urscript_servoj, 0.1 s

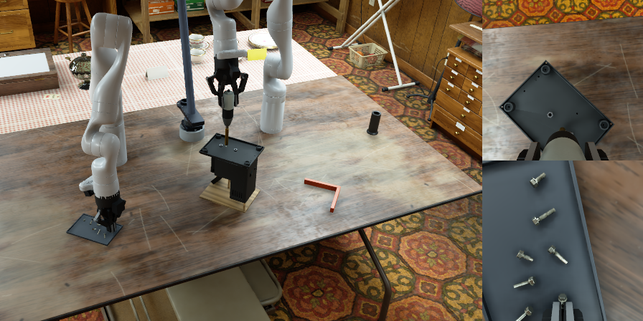R joints -3 38 17 117 -23 28 -110, 439 -431 28, 0 0 -100, -53 85 0, 2. L joints 52 13 -5 82 15 74 126, 378 -16 371, 29 -3 -96, -9 -100 0, 36. Camera 1738 -632 1211, -73 36 -58, 41 91 5
servoj([-0.0514, 0.6636, 0.3004, 2.0498, -0.4058, 0.4863, -1.9278]) # right
rq_move(250) # right
servoj([0.9029, 0.2272, -0.0908, 1.4384, 0.2593, 1.2951, 2.1943]) # left
rq_move(147) # left

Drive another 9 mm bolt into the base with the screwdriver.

rq_move(255) # right
servoj([0.9016, 0.2270, -0.0917, 1.4453, 0.2594, 1.2876, 2.1933]) # left
rq_move(254) # left
